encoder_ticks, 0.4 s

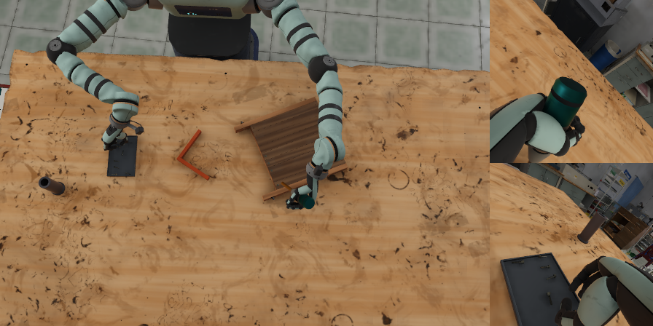R joints 86 68 -59 108 92 -124 162, 629 -271 36, 17 11 -98, 51 -86 0, 5, tips 15 26 90, 15 52 91, 6 36 62. L joints 99 59 -48 43 -100 66 -114, 827 302 203, 42 -86 -29, -61 -51 61, 0, tips 14 -40 101, 22 -43 104, 4 -36 100. Torso joints 82. Base. Camera 1035 175 1466, -25 -1 -97, -5 100 1
3031,2824,1375,3281,3100,639,3891,5,15,26,90,15,52,91,6,36,62,3177,2724,1504,2541,912,2801,756,0,14,-40,101,22,-43,104,4,-36,100,82,0,0,2048

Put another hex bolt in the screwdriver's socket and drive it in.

3030,2824,1375,3281,3099,640,3891,5,15,27,90,15,52,91,6,36,62,3181,2726,1496,2548,905,2809,768,0,14,-56,93,16,-32,99,4,-32,98,82,0,0,2048
